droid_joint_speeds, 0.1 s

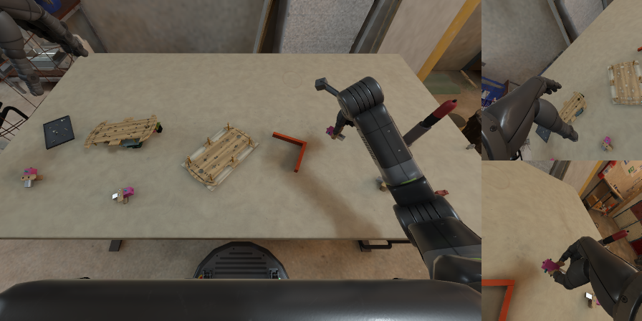R joints 37 35 -25 106 11 -107 65, 513 -328 110, 0 0 -100, 69 -72 1, 11, tips 15 29 124, 15 64 125, 7 45 63, -10 43 56, -22 42 51. L joints 85 70 -40 116 85 -98 31, 412 329 387, 0 0 -100, -98 17 0, 96, tips 15 12 123, 21 -106 124, 4 -106 125, -13 -107 122, -28 -104 102. Torso joints 272. Base. Head 0 55. Camera 91 1 587, 53 0 -85, 0 -100 0

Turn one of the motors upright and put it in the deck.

[0.05, -0.21, -0.26, 0.27, 0.04, 0.05, -0.27, 1.00, 0.000, 0.000, 0.000, 0.000, 0.000, 0.000, 0.000, 0.000, 0.000, 0.000, 0.000, 0.000, 0.000, 0.000, 0.000, 0.00, 0.00, 0.00, 0.00, 0.00, 0.00, 0.00, 0.00, 0.000, 0.000, 0.000, 0.000, 0.000, 0.000, 0.000, 0.000, 0.000, 0.000, 0.000, 0.000, 0.000, 0.000, 0.000, 0.000, 0.000, 0.000, 0.00, 0.00, 0.00]
